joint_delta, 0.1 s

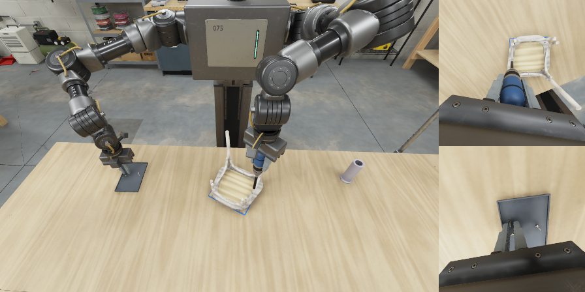R joints 72 63 -98 100 -68 -12 119, 432 -453 18, 0 0 -100, -12 99 0, 10. L joints 112 8 -118 96 -63 20 -45, 524 82 215, 0 0 -100, -68 -73 0, 35. Torso joints 732. Base. Camera 910 -15 713, -67 -5 -74, -5 100 -2

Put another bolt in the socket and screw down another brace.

R496499499496505498497500 L501500501500500501500465 B500500500
